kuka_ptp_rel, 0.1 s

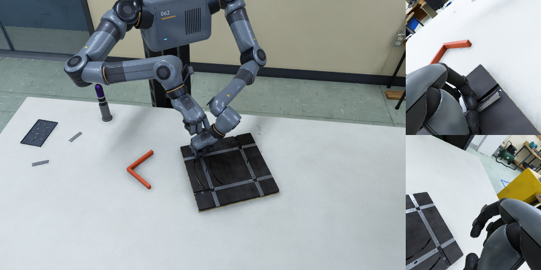R joints 49 60 -41 116 56 -74 40, 608 -149 275, 0 0 -100, 95 32 0, 12, tips 17 26 108, 26 66 109, 6 44 75, -13 40 66. L joints 43 16 -52 79 73 -68 -52, 509 -86 18, 0 0 -100, 23 97 0, 0, tips 18 -37 107, 24 -51 108, 6 -44 70, -13 -40 63. Torso joints 656. Base. Camera 1340 -446 1087, -63 28 -73, 41 91 0

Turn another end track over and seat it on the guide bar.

R: GRIP(12.4)
